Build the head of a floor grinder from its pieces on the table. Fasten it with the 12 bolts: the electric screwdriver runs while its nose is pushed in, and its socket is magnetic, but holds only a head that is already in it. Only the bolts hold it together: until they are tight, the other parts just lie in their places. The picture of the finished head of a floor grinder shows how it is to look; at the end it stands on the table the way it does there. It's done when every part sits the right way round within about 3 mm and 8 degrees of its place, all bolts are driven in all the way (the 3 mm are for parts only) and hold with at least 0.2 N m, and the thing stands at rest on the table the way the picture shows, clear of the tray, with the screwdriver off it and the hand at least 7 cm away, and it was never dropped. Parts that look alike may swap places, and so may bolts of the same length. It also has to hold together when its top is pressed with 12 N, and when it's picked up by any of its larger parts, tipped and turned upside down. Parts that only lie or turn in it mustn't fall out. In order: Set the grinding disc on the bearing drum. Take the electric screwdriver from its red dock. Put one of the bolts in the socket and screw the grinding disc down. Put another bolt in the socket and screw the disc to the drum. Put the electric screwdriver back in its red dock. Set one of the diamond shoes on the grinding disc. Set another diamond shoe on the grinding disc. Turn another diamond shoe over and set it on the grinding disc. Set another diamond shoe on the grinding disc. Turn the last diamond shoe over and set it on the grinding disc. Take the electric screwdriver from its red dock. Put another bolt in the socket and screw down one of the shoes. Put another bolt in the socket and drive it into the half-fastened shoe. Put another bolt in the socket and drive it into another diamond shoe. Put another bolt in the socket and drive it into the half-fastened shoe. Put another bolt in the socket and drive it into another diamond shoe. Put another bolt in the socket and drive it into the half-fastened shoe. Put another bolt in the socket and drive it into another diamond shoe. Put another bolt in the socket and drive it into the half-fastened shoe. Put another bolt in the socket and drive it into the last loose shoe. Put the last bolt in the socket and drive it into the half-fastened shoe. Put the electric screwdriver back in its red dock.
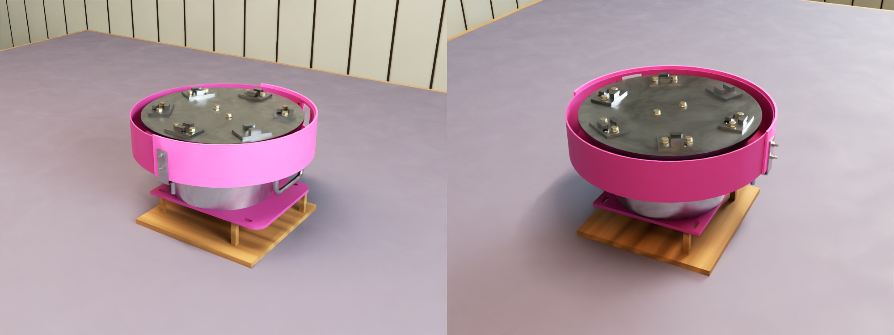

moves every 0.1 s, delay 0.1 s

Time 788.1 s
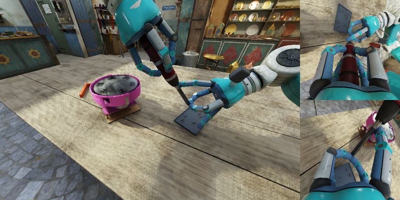C537 R531548306416554500512518598000t500495611i575500622m500506611r416500618e600537240 L510518307557582496579447531023t500518622i520500623m500482622r483500623e413447303 E507537

L501497499495493500500t502476485i464507473m510527483r528509482
L500498500498496500500t502475484i464507473m510527483r528509482
L501498499503502500500t502475484i464507473m510527483r528509482
L501498499503503499500t502476485i463507472m510527483r528509482
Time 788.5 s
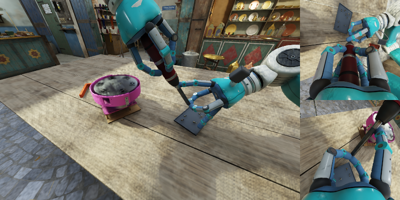C537 R531548306416554500512518598000t500495611i575500622m500506611r416500618e600537240 L510518307557582496578448534023t500518622i520500623m500482622r483500623e413446303 E507537

Lt502476485i463507473m510527483r528509482
Rt500507494 Lt502475484i464507474m510527483r528509482
L500497499501500500500t502475484i464507474m510527483r528509482
Lt502475484i464507473m510527483r528509482
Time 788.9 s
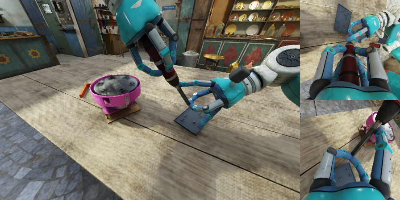C537 R531548306416554500512518598000t500495611i575500622m500506611r416500618e600537240 L510518307557582496578447532023t500518622i520500623m500482622r483500623e413447303 E507537

Lt502476485i463507473m510527483r528508482
Rm500488490 L500498500t502476485i463507473m510527483r528508482
Lt502475484i464507473m510527483r528508482
Lt502475484i464507473m510527483r528508482
Lt502475485i463507473m510527483r528508482
Lt502476485i463507473m510527483r528508482
Lt502476485i463507473m510527483r528508482
Lt502476485i464507473m510527483r528508482
Lt502475484i464507473m510527482r528508481
Lt502475485i463507473m510527483r528508482
Lt502476485i463507473m510527483r528508482
Lt502476485i463507473m510527483r528508482
Lt502476485i464507473m510527483r528508482
Lt502476484i464507473m510527482r528508481
Lt502476484i463507472m510527482r528508481
Rt500507495 Lt502476484i463507472m510527482r528508481
Lt502476485i464507473m510527483r528508482
Lt502476485i464507473m510527482r528508481
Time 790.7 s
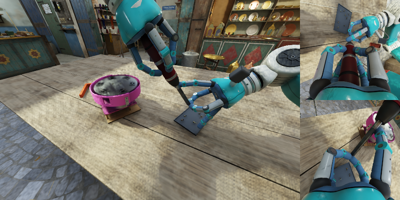C537 R531548306416554500512518598000t500495611i575500622m500506612r416500618e600537240 L510518307557582496579447532023t500518622i520500623m500482622r483500623e413447303 E507537

Rm500487489 Lt502476485i464507473m510528482r528508482
Lt502476485i463507473m510528482r528508482
Lt502476485i463507473m510528482r528508482
Lt502476485i463507473m510528482r528508482
Lt502476485i464507473m510528482r528508482
Rt500506495 Lt502476485i464507473m510528482r528508482
Lt502476485i463507473m510528482r528508482
Lt502476485i463507473m510528482r528508482
Lt502476485i463507473m510528482r528508482
Lt502476485i464507473m510528482r528508482
Lt502476485i464507473m510528482r528508482
Lt502476485i463507473m510528482r528508482
Lt502476485i463507473m510528482r528508482
Lt502476485i463507473m510528482r528508482
Lt502476485i464507473m510528482r528508482
R499498499 Lt502476485i464507473m510528482r528508482
Lt502476485i463506473m510528482r528508482
Lt502476485i463506473m510528482r528508482
R499498499t500503497m500492494 Lt502476485i464506473m510528482r528508482
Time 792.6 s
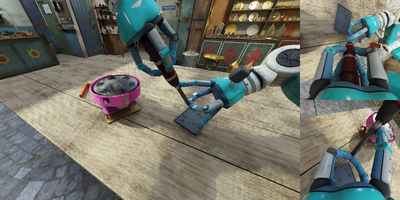C537 R531548306416554500512518598000t500495611i575500622m500506612r416500618e600537240 L510518307557582496579447532023t500518622i520500623m500482622r483500623e413446303 E507537

Rt500501500m500499500r499500500 Lt502476485i464506473m510528482r528507482
R499498498t500499500m500501500 Lt502476485i464506473m510528482r528507482
Rt500497500m500503500 Lt502476485i463506473m510528482r528507482
R499498499t500495500m500504500 Lt502476485i463506473m510528482r528507482
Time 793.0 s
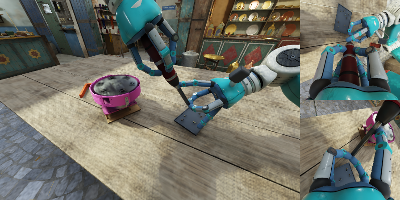C537 R531548306416554500512518598000t500495611i575500622m500507612r416500618e600537240 L510518307557582496579447532023t500518622i520500623m500482622r483500623e413446303 E507537

Rt500496500r501500501 Lt502476485i464506473m510528481r528507481
Rm500503500 Lt502476485i464506473m510528481r528507481
Rm500502500r501500501 Lt502476485i464506473m510528481r528507481
Rt500499500m500503500 Lt502476485i464506473m510528481r528507481
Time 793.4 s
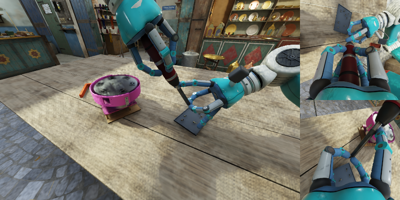C537 R530548306416554500512518598006t500491611i575500622m500510612r416500619e600537240 L511518307557582496579447532023t500518622i520500623m500482622r483500623e413446303 E507537

Rm500501500 Lt502476485i464506473m510528481r528507481
R501498498 Lt502476485i464506473m510528481r528507481
R503497498r499500500 Lt502476485i464506473m510528481r528507481
R507497499 L498497499t502477486i463506473m510528482r528507482
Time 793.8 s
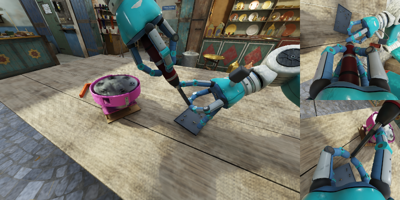C537 R531548306416554500512518598009t500490611i575500622m500512612r417500619e600537240 L511518307557582496579447532023t500518622i520500623m500482622r483500623e413446303 E507537

R512496499 L495497500t502477486i463506473m510528482r528507482
R516496499500500499500 L489495500t502476485i464506473m510528481r528507481
R519498501500501497500i506500497r495500497 L482493498t502476485i464506474m510528482r528507482
R520502503499501492500i512500494m500499500 L477489498t502476485i464506473m510528481r528507481
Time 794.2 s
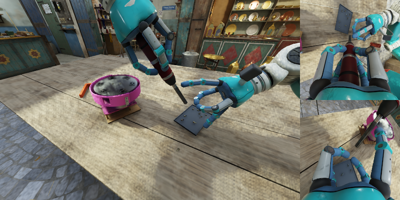C537 R538547306417556501513518598009t500490611i576500622m500512611r418500619e604535239 L506517307557582496578447532023t500518622i520500623m500482622r483500623e408446301 E507537

R517507504498501486500i515500491r491500493 L476482500500500502500t502476485i464506473m510528481r528507481e479490489
R512511506498502480500i514500490r494500495 L476478504500500506500t502476485i464506473m510528481r528507481
R507514508497503474500r490500492 L475477510500500511500t502476485i464506473m510528481r528507481
R503515509497504472500i507500494r490500492 L470481515500500515500t502476485i464506473m510528481r528507481
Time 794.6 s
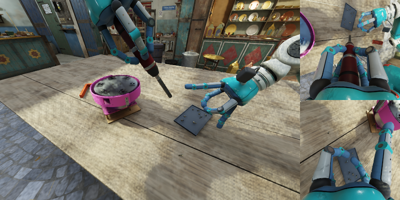C537 R544552308432573500519517597008t500490611i589500615m500511611r413500616e607532243 L496511309552585497582452532023t500518622i520500623m500482622r483500623e402443298 E507537

R503516510498504471500i506500495 L464486519500500519500t502476485i464506473m510528481r528507481
R503517510498504471500 L460490520500500522500t502476485i464506473m510528481r528507481
R503517509499504471500i505500496r498500498 L459491521500500523500t502476485i464506473m510528481r528507481e508484497
R502517508499504474500i503500497 L461492520500500522500t502476485i464506473m510529481r528507481
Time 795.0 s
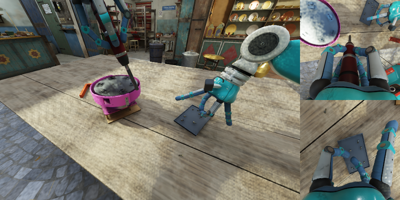C537 R546561313470595500531510595008t500490611i592500612m500511611r404500609e604525254 L480506317525597497592477532023t500518622i520500623m500482622r483500623e400437295 E507537

R502516507499503479500i503500497 L465496517500500520500t502476485i464506473m510529481r528507481
R501514504500502485500i502500498 L473500513500500516500t502476485i464506473m510529481r528507481
R500509502501501491500 L483501508500500510500t502476485i464506473m510529481r528507481
R500505500 L492501503501500505500t502477486i464506474m510529481r528507482
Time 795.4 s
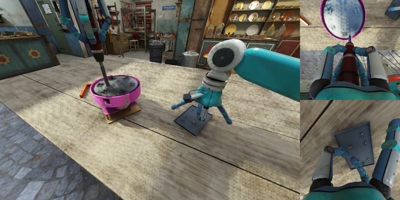C537 R547569316498600500536501593008t500490611i595500609m500511611r404500609e597522262 L465506324499600496595502532023t500518622i520500623m500482622r483500623e404433294 E507537

R500501499500500499500 L497499501t502477486i464506474m510529481r528507482
Lt502476485i464506473m510529481r528507481
L500498499500500500500t502476485i464506473m510529481r528507481
Lt502476485i464506473m510529481r528507481
Lt502477486i464506474m510529481r528507482
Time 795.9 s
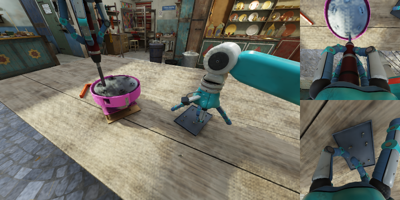C537 R548570316500600500536500593008t500490611i596500609m500511611r404500609e596522263 L464507325496600497595505532023t500518622i520500623m500482622r483500623e404433295 E507537

Lt502477486i464506474m510529481r528507482
Lt502476486i464506474m510529481r528507482
Lt502476485i464506473m510529481r528507481
Lt502476485i464506473m510529481r528507482
Lt502476485i464506474m510529481r528507482
Lt502476485i464506474m510529481r528507482
Lt502476485i464506474m510529481r528507482
Lt502476484i464506473m510529480r528507481
Lt502476484i464506473m510529480r528507481
Lt502476485i464506474m510529481r528507482
Lt502477486i464506474m510529481r528507482
Lt502477486i464506474m510529481r528507482
Lt502476485i464506473m510529480r528506481
Lt502476485i464506473m510529480r528506481
Lt502476485i464506473m510529480r528506481
Lt502477486i464506474m510529481r528506482
Lt502477486i464506474m510529481r528506482
Lt502476485i464506473m510529480r528506481
Lt502476485i464505473m510529480r528506481
Lt502476485i464505473m510529480r528506481
Lt502477485i464505473m510529480r528506481
Lt502477486i464505474m510529481r528506482
Lt502476485i464505473m510529480r528506481
Lt502476485i464505473m510529480r528506481
Lt502476485i464505473m510529480r528506481
Lt502477485i464505473m510529480r528506481
Lt502477485i464505473m510529480r528506481
Lt502476485i464505473m510529480r528506481
Lt502476485i464505473m510529480r528506481
Lt502476485i464505473m510529480r528506481
Lt502477485i464505473m510529480r528506481
Lt502477485i464505473m510529480r528506481
Lt502476485i464505473m510529480r528506481
Lt502476485i464505473m510529480r528506481
Lt502476485i464505473m510529480r528506481
Lt502477485i464505473m510529480r528506481
Lt502477485i464505473m510529480r528506481
Lt502476485i464505473m510529480r528506481
Lt502476485i464505473m510529480r528506481
Lt502476485i464505473m510529480r528506481
Lt502477485i464505473m510529480r528506481
Lt502477486i464505474m510529480r528506482
Lt502476485i464505473m510529480r528506481
Lt502476485i464505473m510529480r528506481
Lt502476485i464505473m510529480r528506481
Lt502477486i464505474m510530480r528506482
Lt502477486i464505474m510530480r528506482
Lt502476485i464505473m510530480r528506481
Lt502476485i464505473m510530480r528506481
Lt502476486i464505474m510530480r528506482
Lt502477486i464505474m510530480r528506482
Lt502477486i464505474m510530480r528506482
Lt502476485i464505474m510530480r528506482
Lt502475484i464505473m510530480r528506481
Lt502476485i464505474m510530480r528506482
Lt502476485i464505473m510530480r528506481
Lt502476485i464505473m510530479r528506481
Lt502476485i464505474m510530480r528506482
Lt502476485i464505474m510530480r528506482
Lt502476485i464505474m510530480r528506482
Lt502476485i464505474m510530480r528506482
Lt502476485i464505474m510530480r528506482
Lt502476485i464505474m510530480r528505482
Lt502476485i464505474m510530480r528505482
Lt502476485i464505474m510530480r528505482
Lt502476485i464505474m510530480r528505482
Lt502476485i464505474m510530480r528505482
Lt502476485i464505474m510530480r528505482
Lt502476485i464505474m510530480r528505482
Lt502476485i464505474m510530480r528505482
Lt502476485i464505474m510530480r528505482
Lt502476485i464505474m510530480r528505482
Lt502476485i464505474m510530480r528505482
Lt502476484i464505473m510530479r528505481
Lt502476484i464505473m510530479r528505481
Lt502476485i464505474m510530480r528505482
Lt502477486i464505474m510530480r528505482
Lt502477486i464504474m510530480r528505482
Lt502476485i464504473m510530479r528505481
L499494497t502476485i464504473m510530479r528505481
L498489494t502476485i464504473m510530479r528505481
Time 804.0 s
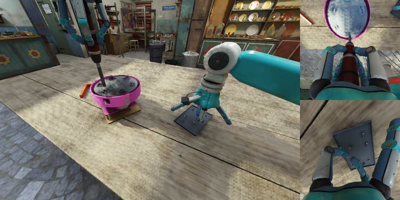C537 R548570316500600500536500593008t500490611i596500609m500511611r404500609e596522263 L464507325496600497595505532023t500518622i520500623m500482622r483500623e404433295 E507537

L496479488t502477486i464504474m510530480r528505482
L495469483501500499500t502477486i464504474m510530480r528505482
L493460479502500498500t502476485i464504473m510530479r528505481
L492455477t502476485i464504473m510530479r528505481e484480478
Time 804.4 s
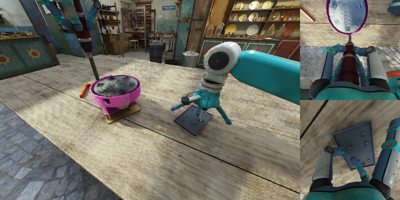C537 R548570316500600500536500593008t500490611i596500609m500511611r404500609e596522263 L462497320497600498595503532023t500518622i520500623m500482622r483500623e401430291 E507537

L492455476501500499500t502476485i464504473m510530479r528505481
L492459478501500499500t502477485i464504473m510530479r528505481
L493467483t502477485i464504473m510530479r528505481
L495477489t502476485i464504473m510530479r528505481
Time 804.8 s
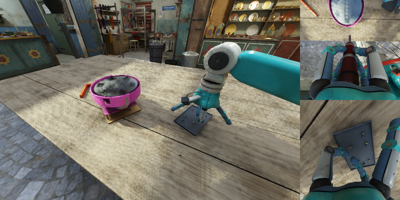C537 R548570316500600500536500593008t500490611i596500609m500511611r404500609e596522263 L458480311499600500595501532023t500518622i520500623m500482622r484500623e394422282 E507537

L497487494500500500500t502476485i464504473m510530479r528505481
L499494497t502476485i464504473m510530479r528505481
Lt502477485i464504473m510530479r528505481
Lt502477485i464504473m510530479r528505481
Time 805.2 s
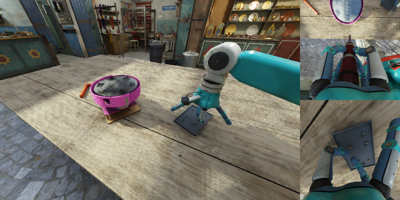C537 R548570316500600500536500593008t500490611i596500609m500511611r404500609e596522263 L457475308499600500595501532023t500518622i520500623m500482622r484500623e392421279 E507537

Lt502476485i464504473m510530479r528505481
Lt502476485i464504473m510530479r528505481
Lt502476485i464504473m510530479r528505481
Lt502477485i464504473m510530479r528505481
Lt502477485i464504473m510530479r528505481
Lt502476485i464504473m510530479r528505481
Lt502476485i464504473m510530479r528505481
Lt502476485i464504473m510530479r528505481
Lt502477486i464504474m510530479r528505482
Lt502477486i464504474m510530479r528505482
Lt502476485i464504473m510530479r528505481
Lt502476485i464504473m510530479r528505481
Lt502476485i464504473m510530479r528505481
Lt502477486i464504474m510530479r528505482
Lt502477486i464504474m510531479r528505482
Lt502476485i464504473m510531479r528505481
Lt502476485i464504473m510531479r528505481
R499495497 Lt502476485i464504473m510531478r528505481
R497492493500500501500t500498500m500502500 Lt502477486i464504474m510531479r528504482
R493492484499501504500 Lt502477486i464504474m510531479r528504482
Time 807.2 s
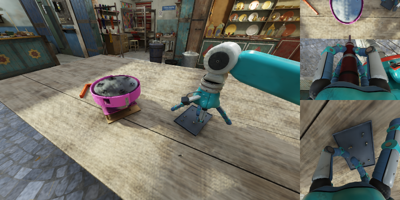C537 R547569316500600500536500593008t500490611i596500609m500511611r404500609e596522263 L457476309499600500595501532023t500518622i520500623m500482622r484500623e392421279 E507537

R490494475498500506500t500496500m500504500 Lt502476485i464504473m510531478r528504481
R489498466497500507500t500496500 Lt502476485i464504473m510531478r528504481
R488501460496500508500t500496500m500504500 Lt502476485i464504473m510531478r528504481
R487501460496500508500t500496500m500504500 Lt502477486i464504474m510531479r528504482
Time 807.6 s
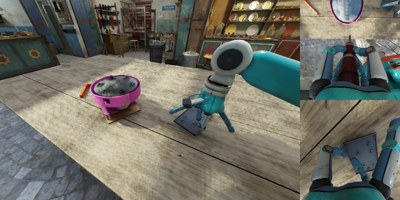C537 R543568306492600498537505593014t500486611i596500609m500514611r404500609e598526257 L457476309499600500595501532023t500518622i520500623m500482622r484500623e392421279 E507537

R488501465497500507500t500497500m500504500 Lt502477486i464504474m510531479r528504482
R491501475498500505500t500497500 Lt502476485i464504473m510531478r528504481
R494500485499500503500 Lt502476485i464504473m510531478r528504481
R496499493t500499500 Lt502476485i464504473m510531478r528504481
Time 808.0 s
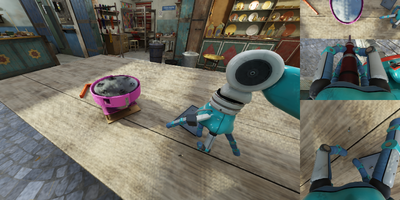C537 R538569290481598493536513593023t500482611i596500609m500518611r404500609e600533247 L457476308499600500595501532023t500518622i520500623m500482622r484500623e392421279 E507537

Lt502477486i464504474m510531479r528504482
Lt502477486i464504474m510531479r528504482
R500498499 Lt502476485i464504473m510531478r528504481
Lt502476485i464504473m510531478r528504481
Lt502476485i464504473m510531478r528504481
Lt502477486i464504474m510531479r528504482
Lt502477486i464504474m510531479r528504482
Lt502476485i464504473m510531478r528504481
Lt502476485i464504473m510531478r528504481
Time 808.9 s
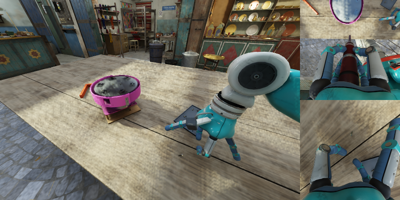C537 R537569289481598493535514592024t500481611i596500609m500519611r404500609e600533247 L457476308499600500595501532023t500518622i520500623m500482622r484500623e392421279 E507537

Lt502476485i464504473m510531478r528504481
Lt502477486i464504474m510531479r528504482
Lt502477486i464504474m510531479r528504482
Lt502476485i464503473m510531478r528504481
Lt502476485i463503473m510531478r528504481
Lt502476485i464503473m510531478r528504481
Lt502477486i464503474m510531479r528504482
Lt502477486i464503474m510531479r528504482
Lt502476485i464503473m510531478r528504481
Lt502476485i463503473m510531478r528504481
Lt502476485i464503473m510531478r528504481
Lt502477485i464503473m510531478r528504481
Lt502477485i464503473m510531478r528504481
Lt502477485i464503473m510531478r528504481
Lt502476485i464503473m510531478r528504481
Lt502476485i464503473m510531478r528504481
Lt502477485i464503473m510531478r528504481
Lt502477485i464503473m510531478r528504481
Lt502477485i464503473m510531478r528504481
Lt502476485i464503473m510531478r528504481
Lt502476485i464503473m510531478r528504481
Lt502477485i464503473m510531478r528504481
Lt502477486i464503474m510531478r528504482
Lt502477485i464503473m510531478r528504481
Lt502476485i464503473m510531478r528504481
Lt502476485i464503473m510531478r528504481
Lt502477485i464503473m510531478r528504481
Lt502477486i464503474m510531478r528504482
Lt502477486i464503474m510531478r528504482
Lt502476485i464503473m510531478r528504481
Lt502476485i463503473m510531478r528504481
R500499499500497501500 Lt502476485i464503473m510531478r528503481
R499499499502490501500 Lt502477486i464503474m510531478r528503482
R497498499504480500500t500501500m500499500 Lt502477486i464503474m510531478r528503482
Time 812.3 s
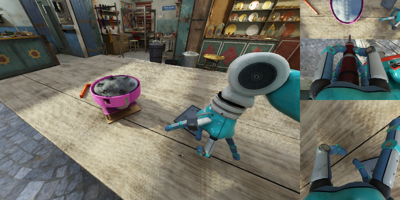C537 R537569289480598492532514594024t500481611i596500609m500519611r404500609e600533247 L457476308499600500595501532023t500518622i520500623m500482622r484500623e392421279 E507537

R495498498507468500500 Lt502477485i464503473m510531478r528503481
R494498497508458501500m500498499 Lt502476485i463503473m510531478r528503481
R493497497509453501500t500503498i497500502m500494497r503500502 Lt502476485i464503473m510531478r528503481
R493497497509450500500t500506497i495500504m500491495r505500504 Lt502477486i464503474m510531478r528503482
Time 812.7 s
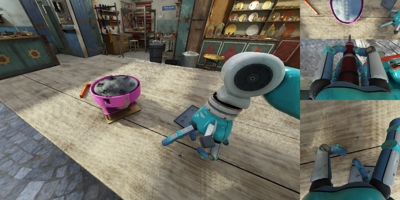C537 R535569289484598493480503598022t500482611i596500609m500517611r404500609e602529251 L457476308499600500595501532023t500518622i520500623m500482622r484500623e392421279 E507537

R493497497509449500500t500507496i495500504m500490494r505500504 Lt502477486i464503474m510531478r528503482
R493497497508449500500t500505498i495500504m500494497r505500504 Lt502477485i464503473m510531477r528503481
R494497497507449500500t500503499i495500504m500496498r505500504 Lt502476485i463503473m510531478r528503481
R495498497506448499500t500501501i494500504m500500501r506500504 Lt502476485i464503473m510531478r528503481
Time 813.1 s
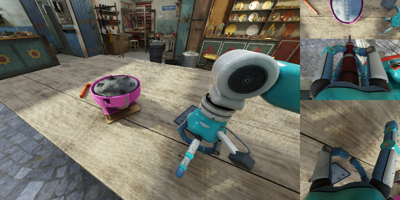C537 R532569288488599496417493555006t500489608i590500613m500508606r410500613e603522259 L457476308499600500595501532023t500518622i520500623m500482622r484500623e392421279 E507537

R494498497506448499500t500497503i507500495m500506505r493500495 Lt502477486i464503474m510531478r528503482
R494498497506449499500t500497503i508500494m500504505r492500494 Lt502477486i464503474m510531478r528503482
R493498496505448499500t500498503m500504504 Lt502477486i464503474m510531478r528503482
R493498496504448499500t500500501m500500501 Lt502476485i464503473m510531478r528503481
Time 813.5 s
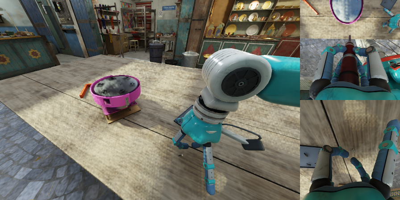C537 R529569287493600497403493479011t500487610i594500610m500511610r406500610e602514267 L457476309499600500595501532023t500518622i520500623m500482622r484500623e392421279 E507537

R493497497504448499500t500503499i499500500m500496498r501500500 Lt502476485i464503473m510531478r528503481
R494497497503448498500t500506496i496500503m500492495r504500504 Lt502477486i464503474m510531478r528503482
R494497497503449498500i495500504m500492495r505500504 Lt502477486i464503474m510531478r528503482
R494498497502453498500t500504498i495500504m500495497r505500504 Lt502477486i464503474m510531478r528503482
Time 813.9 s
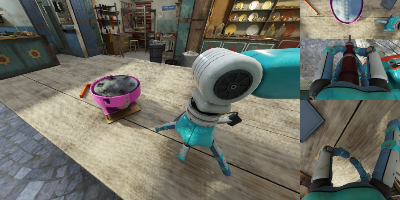C537 R526568286498600499447498415003t500491609i593500611m500507608r407500611e599506274 L457476308499600500595501532023t500518622i520500623m500482622r484500623e392421279 E507537

R495501497501460498500i495500504r505500504 Lt502476485i464503473m510531478r528503481
R496504499501470499500t500497504i505500496m500506505r495500496 Lt502476485i464503473m510531478r528503481
R498505500501482500500 Lt502477485i464503473m510531477r528503481
R499503499501492500500 Lt502477486i464503474m510532478r528503482
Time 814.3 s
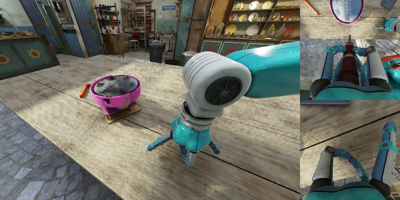C537 R524570285500600500499500400002t500492610i592500613m500507608r408500613e595501278 L457476309499600500595501532023t500518622i520500623m500482622r484500623e392421279 E507537

R500500499t500499501i503500497r497500497 Lt502477486i464503474m510532478r528503482
Lt502476485i464503473m510531477r528503481
Lt502476485i464503473m510531477r528503481
Rr497500498 Lt502477486i464503474m510532478r528503482
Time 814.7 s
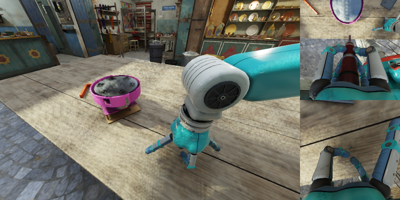C537 R524571285500600501503501400007t500490611i596500609m500510611r406500610e595501278 L457476308499600500595501532023t500518622i520500623m500482622r484500623e392421279 E507537

Lt502477486i464503474m510532478r528503482
Rr497500497 Lt502477486i464503474m510532478r528503482
Rr499500499 Lt502476485i464503473m510532477r528503481
Lt502476485i464503473m510532477r528503481
Lt502477486i464503474m510532478r528503482
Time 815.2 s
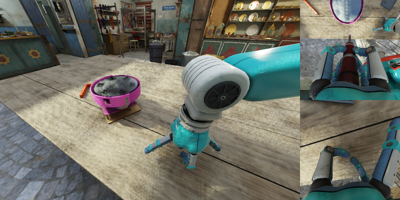C537 R524571285500600501502501400008t500490611i596500608m500510611r403500608e595501278 L457476308499600500595501532023t500518622i520500623m500482622r484500623e392421279 E507537

Lt502477486i464502473m510532478r528503481
Lt502477486i464502474m510532478r528503482
Lt502476485i464502473m510532477r528503481
Lt502476485i464502473m510532477r528503481
Lt502477485i464502473m510532477r528503481
Lt502477486i464502473m510532478r528503481
Lt502477486i464502474m510532478r528503482
Lt502477485i464502473m510532477r528503481
Lt502476485i464502473m510532477r528503481
Lt502476485i464502473m510532477r528503481
Lt502477486i464502474m510532478r528503482
R500499499 Lt502477486i464502473m510532477r528503481
R500501499500501500500 Lt502477485i464502473m510532477r528503481
R500503500 Lt502476485i464502473m510532477r528503481
R500503500500501500500 Lt502476485i464502473m510532477r528503481
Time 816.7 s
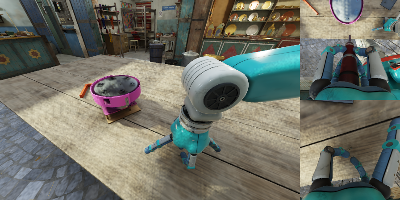C537 R524572285500600501502501400008t500490611i596500608m500510611r403500608e595502278 L457476309499600500595501532023t500518622i520500623m500482622r484500623e392421279 E507537

R500503500500502500500 Lt502477486i464502474m510532478r528503482
R500503500 Lt502477486i464502473m510532477r528503481
R500503499500501500500 Lt502477485i464502473m510532477r528503481
R500504499500502500500 Lt502476485i464502473m510532477r528503481
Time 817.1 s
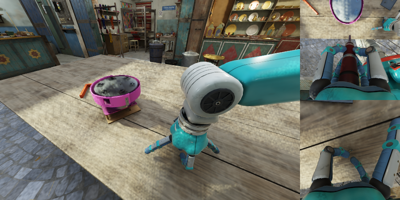C537 R524574285501600501500501400008t500490611i596500608m500510611r403500608e594503278 L457476308499600500595501532023t500518622i520500623m500482622r484500623e392421279 E507537

R500504500 Lt502476485i464502473m510532477r528503481
R500504500500501500500 Lt502477485i464502473m510532477r528503481
R501503500500502500500 Lt502477486i464502473m510532477r528503481
R501503500 Lt502477485i464502473m510532477r528502481
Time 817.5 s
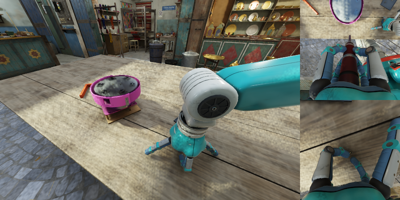C537 R524576286501600500497500400008t500490611i596500608m500510611r403500608e594504277 L457476309499600500595501532023t500518622i520500623m500482622r484500623e392421279 E507537

R500503500500501500500 Lt502477485i464502473m510532477r528502481
R500503500 Lt502477485i464502473m510532477r528502481
R500503499 Lt502477485i464502473m510532477r528502481
R500503499 Lt502477485i464502473m510532477r528502481
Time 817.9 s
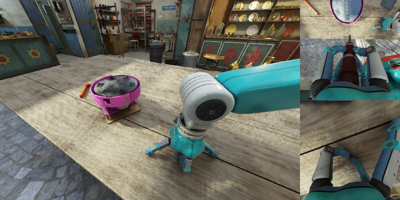C537 R525578286501600500496500400008t500490611i596500608m500510611r403500608e594505276 L457476309499600500595501532023t500518622i520500623m500482622r484500623e392421279 E507537

R500502499 Lt502477485i464502473m510532477r528502481
R500498499 L500498499t502477485i464502473m510532477r528502481
Lt502477485i464502473m510532477r528502481
Lt502477485i464502473m510532477r528502481
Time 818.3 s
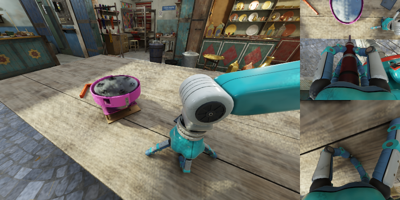C537 R525579286501600500496500400007t500490611i596500608m500510611r403500608e594506276 L457476309499600500595501532023t500518622i520500623m500482622r484500623e392421279 E507537

Lt502477485i464502473m510532477r528502481
Lt502477485i464502473m510532477r528502481
Lt502477485i464502473m510532477r528502481
Lt502477485i464502473m510532477r528502481
R500499499 Lt502477485i464502473m510532477r528502481
R499502499 Lt502477485i464502473m510532477r528502481
R499504499t500505500m500495500 Lt502477485i464502473m510532477r528502481
Lt502477485i464502473m510532477r528502481
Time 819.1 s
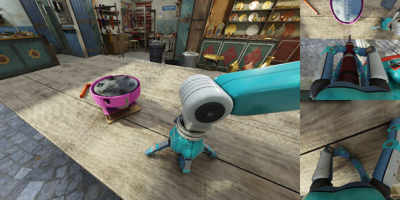C537 R524579286501600500496500400006t500491610i596500608m500510610r403500608e593506276 L457476309499600500595501532023t500518622i520500623m500482622r484500623e392421279 E507537

Lt502477485i464502473m510532477r528502481
Rt500500501m500501501 Lt502477485i464502473m510532477r528502481
R501503499t500501499i499500501m500497498r502500501 Lt502477486i464502473m510532477r528502481
Ri497500503m500496497r505500504 Lt502477486i464502473m510532477r528502481
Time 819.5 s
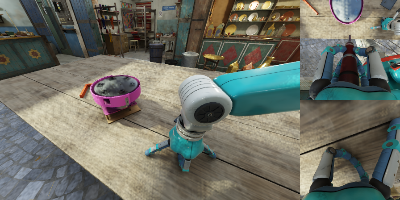C537 R524579286500600500496500400000t500495610i596500608m500507610r404500608e593506276 L457476309499600500595501532023t500518622i520500623m500482622r484500623e392421279 E507537

R501501499t500502499i496500503m500496498r505500504 Lt502477486i464502473m510532477r528502481
R501497500i495500504r503500503 Lt502477485i464502473m510532477r528502481
R501492500i495500504m500495498r504500503 Lt502477486i464502473m510532477r528502481
R501486499t500503498i495500504m500495497r505500504 Lt502477486i464502473m510532477r528502481
